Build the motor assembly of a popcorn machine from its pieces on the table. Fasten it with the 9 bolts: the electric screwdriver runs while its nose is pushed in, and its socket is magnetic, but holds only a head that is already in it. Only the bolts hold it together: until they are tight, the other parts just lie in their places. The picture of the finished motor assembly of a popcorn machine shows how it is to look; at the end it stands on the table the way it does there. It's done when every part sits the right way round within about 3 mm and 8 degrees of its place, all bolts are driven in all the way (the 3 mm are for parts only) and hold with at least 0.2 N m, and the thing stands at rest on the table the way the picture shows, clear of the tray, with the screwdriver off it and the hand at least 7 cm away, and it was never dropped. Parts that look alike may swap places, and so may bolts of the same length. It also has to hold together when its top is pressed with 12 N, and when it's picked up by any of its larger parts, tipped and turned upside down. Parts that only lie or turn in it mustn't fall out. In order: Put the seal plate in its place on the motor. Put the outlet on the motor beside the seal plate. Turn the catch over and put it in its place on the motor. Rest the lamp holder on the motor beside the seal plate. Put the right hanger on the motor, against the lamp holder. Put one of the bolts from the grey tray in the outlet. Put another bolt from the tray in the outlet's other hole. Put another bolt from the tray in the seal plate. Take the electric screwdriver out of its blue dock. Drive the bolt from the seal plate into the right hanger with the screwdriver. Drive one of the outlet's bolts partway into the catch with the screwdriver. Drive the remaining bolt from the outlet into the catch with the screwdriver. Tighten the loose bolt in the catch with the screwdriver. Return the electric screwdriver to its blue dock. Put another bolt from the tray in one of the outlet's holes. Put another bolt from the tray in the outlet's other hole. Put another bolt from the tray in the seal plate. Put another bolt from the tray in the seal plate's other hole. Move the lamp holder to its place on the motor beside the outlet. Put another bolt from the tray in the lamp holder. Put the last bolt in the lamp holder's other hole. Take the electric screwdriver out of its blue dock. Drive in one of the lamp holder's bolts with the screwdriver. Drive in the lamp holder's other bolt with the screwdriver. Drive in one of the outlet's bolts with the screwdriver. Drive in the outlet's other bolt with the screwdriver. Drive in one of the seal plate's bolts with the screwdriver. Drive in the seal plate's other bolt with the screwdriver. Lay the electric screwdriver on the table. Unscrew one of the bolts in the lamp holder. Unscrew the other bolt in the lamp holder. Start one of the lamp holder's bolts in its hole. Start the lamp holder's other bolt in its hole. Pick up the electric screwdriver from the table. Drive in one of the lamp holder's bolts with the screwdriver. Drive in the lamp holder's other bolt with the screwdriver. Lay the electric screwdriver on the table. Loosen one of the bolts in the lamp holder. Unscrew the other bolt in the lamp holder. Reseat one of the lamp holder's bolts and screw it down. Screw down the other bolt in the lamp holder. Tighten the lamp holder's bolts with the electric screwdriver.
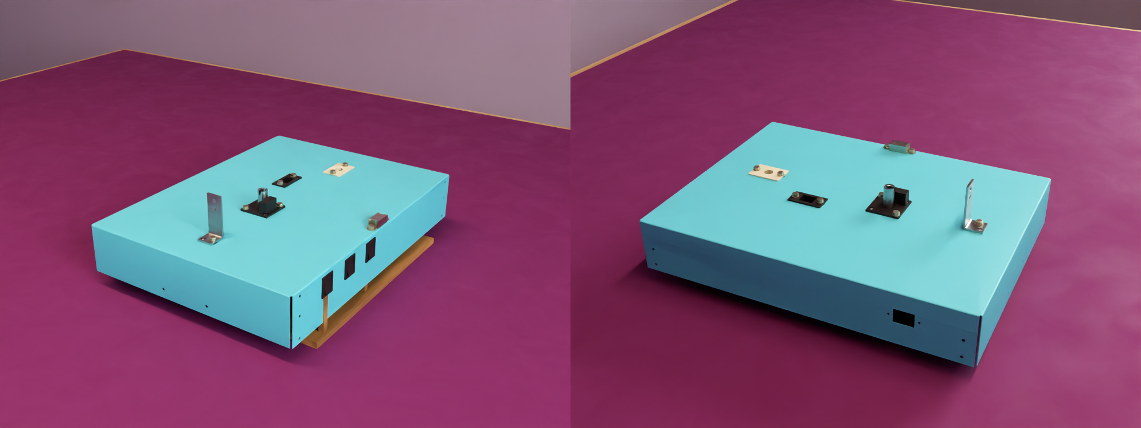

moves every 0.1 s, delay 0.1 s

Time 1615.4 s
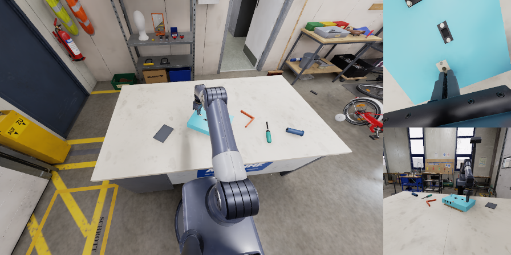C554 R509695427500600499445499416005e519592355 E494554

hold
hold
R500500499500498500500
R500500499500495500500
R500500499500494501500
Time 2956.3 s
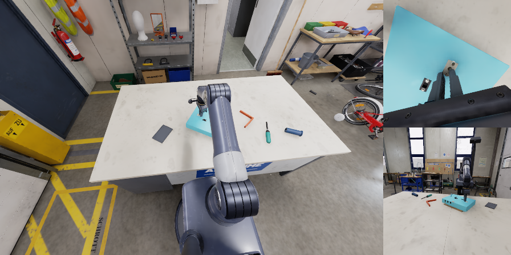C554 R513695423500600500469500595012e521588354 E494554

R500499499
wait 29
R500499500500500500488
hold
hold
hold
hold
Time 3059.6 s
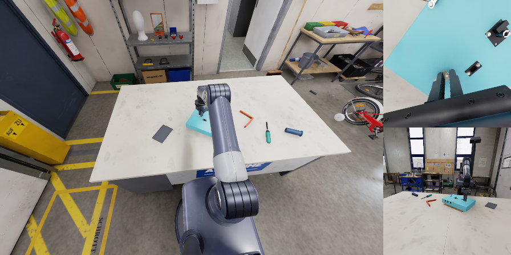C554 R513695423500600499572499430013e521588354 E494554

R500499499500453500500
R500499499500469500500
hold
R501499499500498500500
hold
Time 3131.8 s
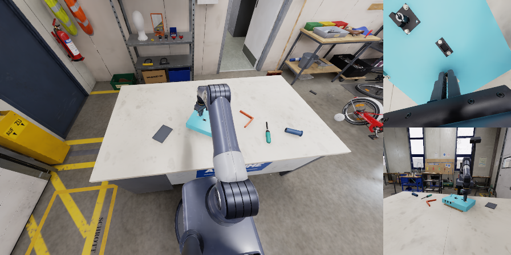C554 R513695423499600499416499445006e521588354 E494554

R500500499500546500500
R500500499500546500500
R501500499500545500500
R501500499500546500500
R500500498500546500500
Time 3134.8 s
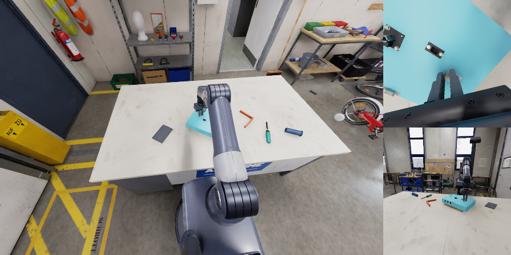C554 R513695423499600499413499452013e521588354 E494554

R501499499500451500500
R501499499500450500500
R501499499500451500500
R500499500500450500500
R500499500500450500500
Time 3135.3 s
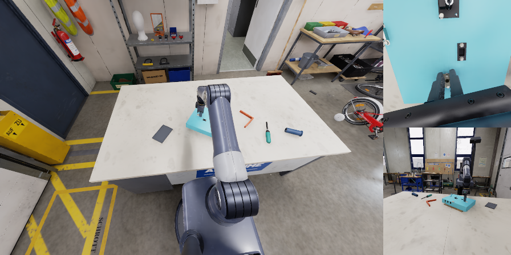C554 R513695423500600498497498400013e521588354 E494554

R500500499500450500500
R500499499501450500500
R500499499501450500500
R500499499500450500500
R501499499500450500500
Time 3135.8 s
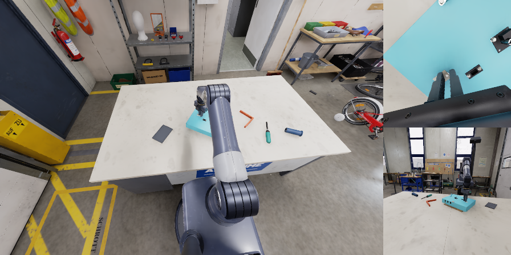C554 R513695423500600499574499433013e521588354 E494554

R501499499500464500500
R501499499500485500500
R500500499500497500500
hold
hold
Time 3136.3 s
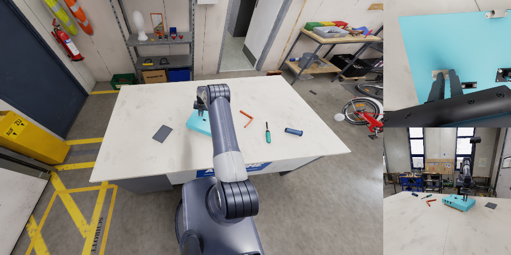C554 R513695423501600499598499479013e521588354 E494554

hold
hold
hold
hold
R500500499
R500501499
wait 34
R501502499
R501504499
R501506499
R500509499499500499500
R500511500499500498500
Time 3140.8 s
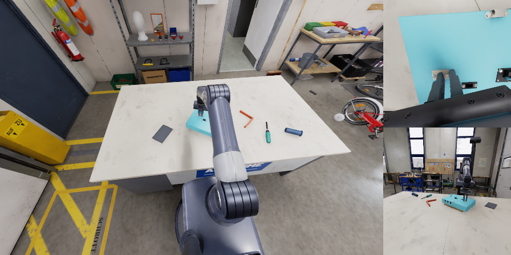C554 R513695423501600499598499479013e521588354 E494554

R501511499499500498500
R501511499498500499500
R501511499497500501500
R501511499498500502500
R501512499499500502500
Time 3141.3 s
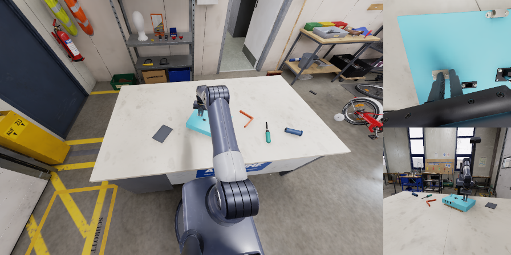C554 R513695424500600496598499479013e521591355 E494554

R501512499501500501500
R501511499503500500500
R500511499503500498500
R500511499503500497500
R500511499502500496500
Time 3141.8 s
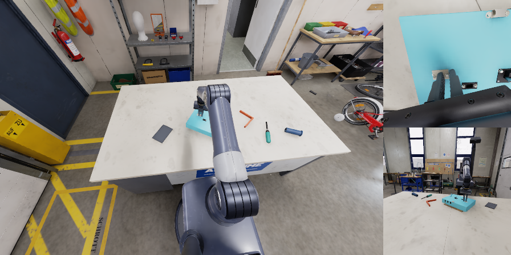C554 R513695424500600501598500479013e520588354 E494554

R500511499500500497500
R501512499498500498500
R501512499497500499500
R501512499497500500500
hold
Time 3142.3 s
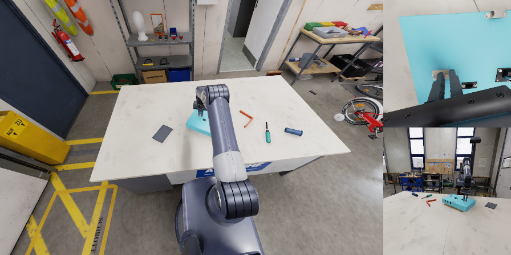C554 R513695424502600499598498479013e520589355 E494554

R501512499500500501500
hold
hold
R501512499500500500500
hold
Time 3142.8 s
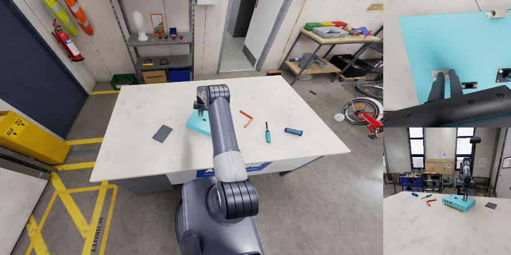C554 R513695424500600499598500479013e521589355 E494554

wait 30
R501509499
R501505498
R501502498
R501500499
R501499499
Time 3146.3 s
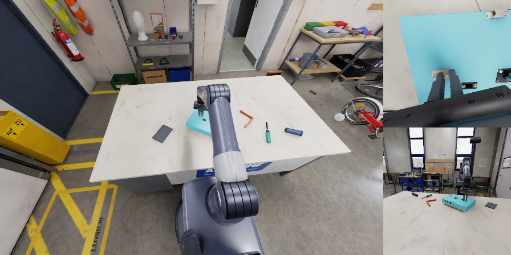C554 R513695423500600499598500479013e521588354 E494554

R502498499
hold
hold
hold
hold
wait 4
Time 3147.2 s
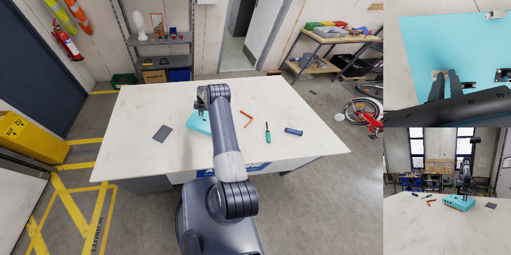C554 R513695423501600499598499479013e521588354 E494554

hold
hold
hold
hold
hold
hold
hold
hold
hold
hold
hold
hold
hold
hold
hold
hold
hold
hold
hold
hold
hold
hold
R500499499
hold
R499499500
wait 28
R500499499500500500487
hold
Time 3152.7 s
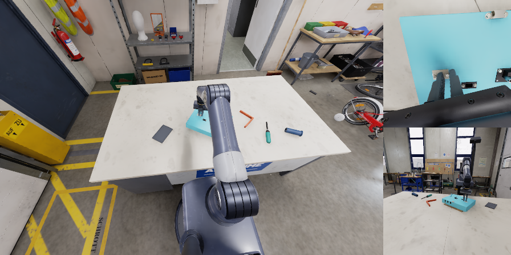C554 R513695423501600499598499479010e521588354 E494554

hold
hold
hold
hold
hold
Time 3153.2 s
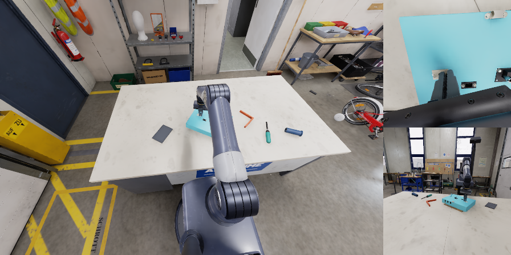C554 R513695423501600499598499479005e520588354 E494554

hold
hold
hold
hold
hold
hold
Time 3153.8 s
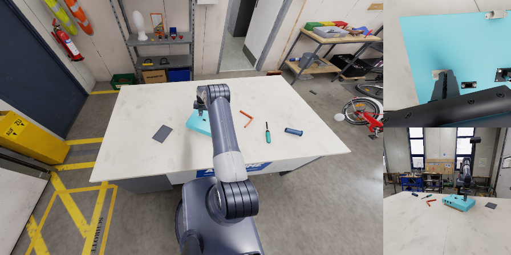C554 R513695423501600499598499479005e520588354 E494554

hold
R500500500500504501500
R500500500500520500500
R500500499501537500500
R500500499501544500500
R499500499500546501500
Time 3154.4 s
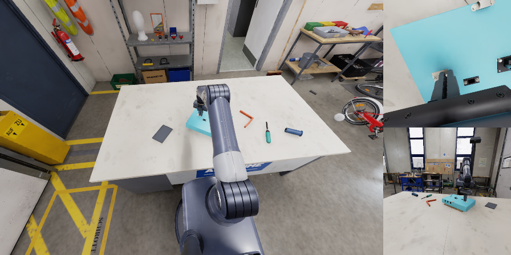C554 R513695423501600499588499452005e520588354 E494554

R500500499500545501500
R500501499500545500500
R500500499500546500500
R500500499500546500500
R500500499500546500500
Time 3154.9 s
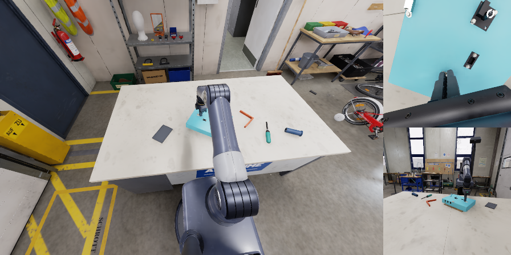C554 R513695423500600499510499401005e521588354 E494554

R500500499500545501500
R500500499500546501500
R500500498500545500500
R500500498500545500500
R500500498499545501500
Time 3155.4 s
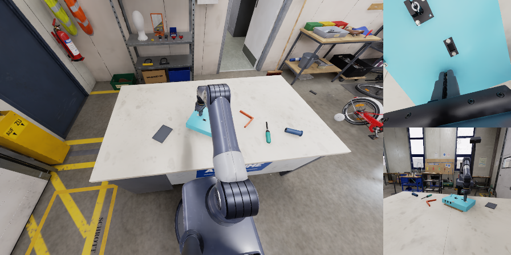C554 R513695423500600500431500428005e521588354 E494554

R500500498499545501500
R500500498500545500500
R500500498500545500500
R500500498499546501500
R500500498499546501500
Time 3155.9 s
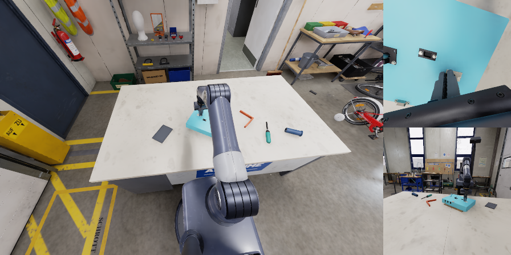C554 R513695423500600500400500506005e521588354 E494554

R499500498500546500500
R499500498500545500500
R499500498500545501500
R499500498500545501500
R499500499500542500500
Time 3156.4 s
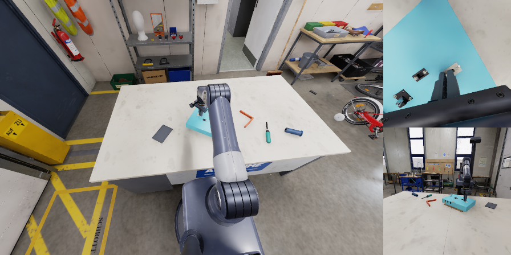C554 R513695423500600500434500575005e521588353 E494554

R499500499499526500500
R499500499500509501500
hold
hold
hold
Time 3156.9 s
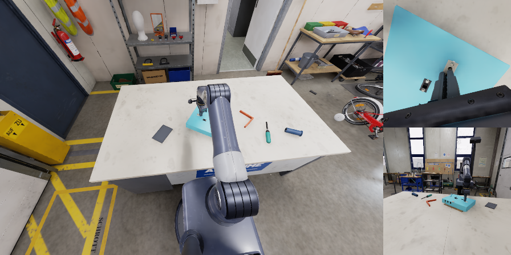C554 R513695423500600500470500595005e521588354 E494554

hold
hold
hold
hold
hold
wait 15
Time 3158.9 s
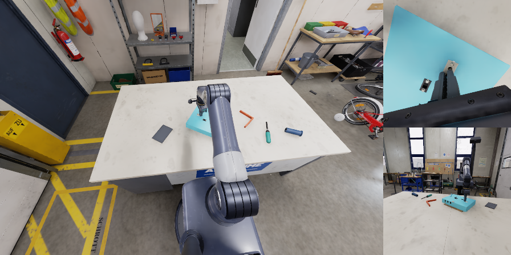C554 R513695423500600500470500595005e521588354 E494554

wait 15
R499500499500499501514
R499500499500499501509
hold
hold
hold
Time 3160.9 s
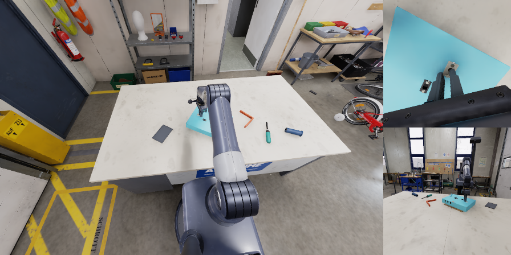C554 R513695423500600500470500595014e521588354 E494554

hold
hold
hold
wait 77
R500496499501499499507
R500489498502497496500
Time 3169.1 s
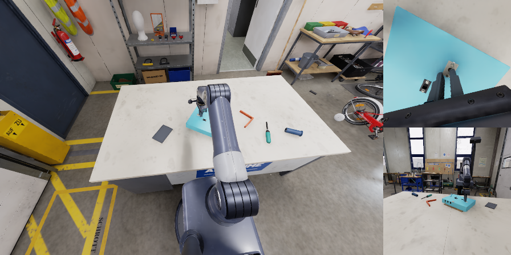C554 R513695423500600501469499595014e521587353 E494554

R500487498504493493532
R499491499507487489500
R498497499509484487533
R498498498509483488500
R497498498508481488517
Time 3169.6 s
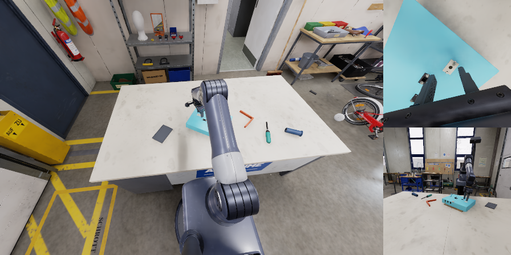C554 R512691422517597516447496584056e514579349 E494554

R497499499508481489500
R497499499508481490500
R496499499507479491500
R495499499507479492500
R495499498506479494500
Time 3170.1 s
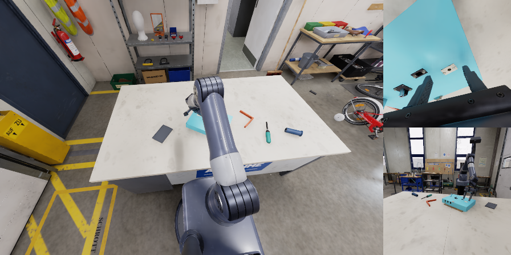C554 R510691423524590536420498560064e510576347 E494554

R495500498504482495500
hold
R499499499501498500500
hold
R501499499
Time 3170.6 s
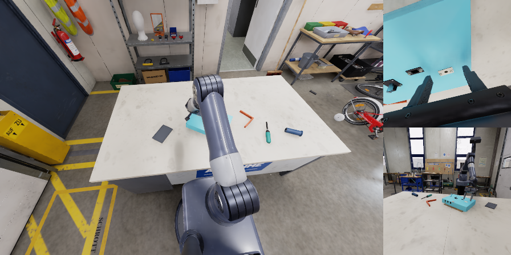C554 R508691422521587545410500543064e509573345 E494554

hold
hold
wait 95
R502496500498504502477
R503491500495511505500
R504489500493517508460
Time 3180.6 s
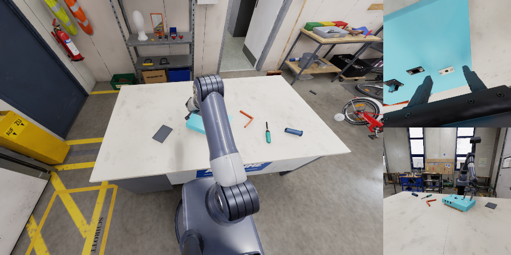C554 R509690422521588542412499547060e510573345 E494554

R505491499492519510462
R505494500491520511465
R506497500491520511500
R506499500491520510500
R506501500491520510500
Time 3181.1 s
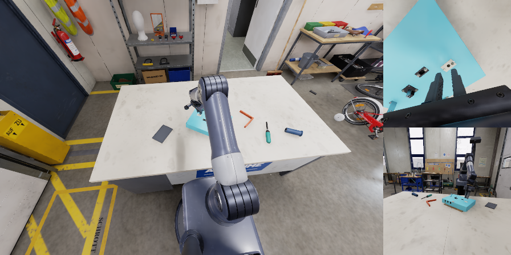C554 R511687423515597520436494577015e514575347 E494554

R505504500491521511500
R505507500491520511500
R504509500492517509500
R502511499496510505500
R501510499498504502500
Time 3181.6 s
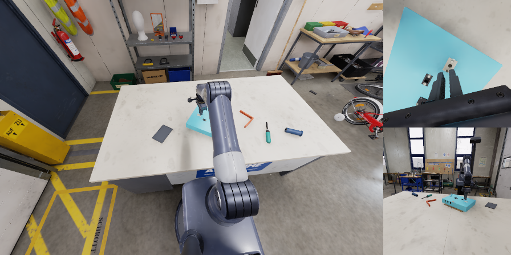C554 R513691423501600501467500594012e520584352 E494554

R501504499499501501500
hold
R500499499501500500500
hold
hold
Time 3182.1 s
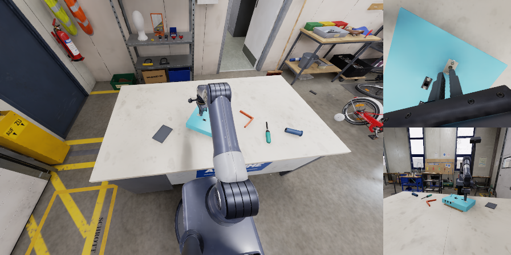C554 R513693423500600500469500595012e521586353 E494554

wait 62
R501500500500502500500
R501502500500506500500
R501503499500506500500
R501502498
R501501499
